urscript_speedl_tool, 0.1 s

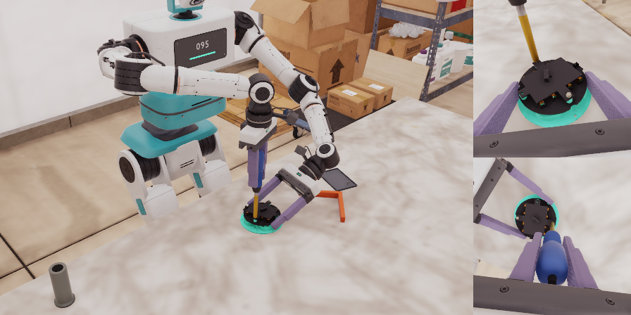R 61 741 1134, 0 100 0, -46 0 -89, 35. L 87 889 1175, -74 48 -47, -53 0 85, 107. Base. Camera 911, 1 51 86, 100 -1 0

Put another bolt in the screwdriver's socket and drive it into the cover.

speedl(in_tool([-0.001, -0.001, 0.024, 0.00, 0.00, 0.00]), a=5) # right
rq_move(206) # right
speedl(in_tool([0.000, 0.000, 0.000, 0.00, 0.00, 0.00]), a=5) # left
rq_move(53) # left
set_base([0.000, 0.000, 0.00])
